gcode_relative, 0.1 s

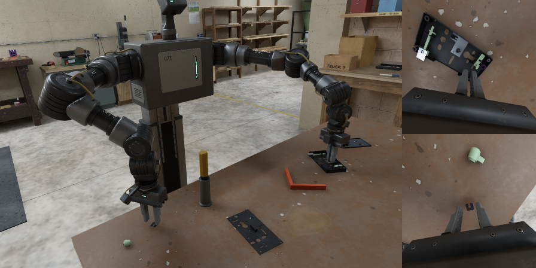R 463 -362 32, 0 0 -100, -84 -54 0, 31. L 634 407 57, 0 0 -100, 98 -22 0, 7. Base. Camera 1142 -629 624, -75 53 -39, 59 80 -5

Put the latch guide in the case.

T1 G91 G1 X0.2 Y0.1 Z-3.7
T2 G91 G1 X0.0 Y0.0 Z0.0 A0.0 B0.0 C0.0 S8.7
